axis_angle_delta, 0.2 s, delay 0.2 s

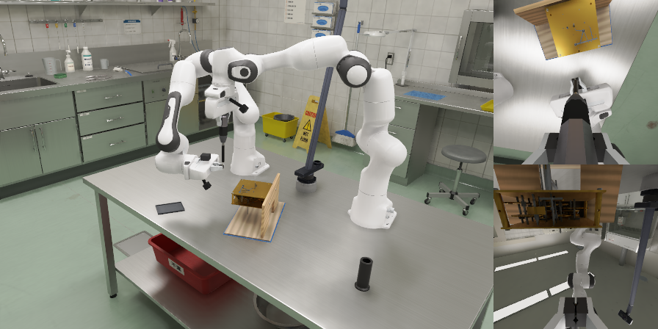R 436 -147 197, -50 87 5, -87 -50 1, 2. L 432 -139 396, 1 -1 -100, 97 26 1, 33. Camera 1508 967 858, -68 -62 -39, -68 73 3

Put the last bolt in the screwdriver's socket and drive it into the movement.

right position: 0.1 0.2 0.9; rotation: 0.82 -0.57 0.07 0.6; gripper: 0.0
left position: 0.0 0.0 0.1; gripper: 0.0
